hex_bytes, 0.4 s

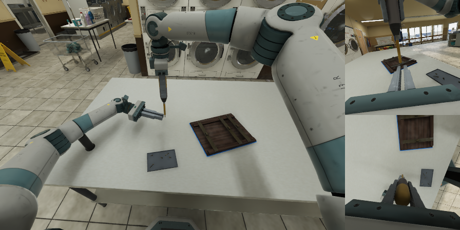R -42 340 500, 1 100 0, 6 0 -100, 35. L -64 502 501, 96 12 -23, -23 -1 -97, 10. Base. Camera 613, 0 70 72, 100 0 0

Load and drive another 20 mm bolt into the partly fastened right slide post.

AF99A984B7F47F046FCD977E9E580E7C04CD570EC4800800800
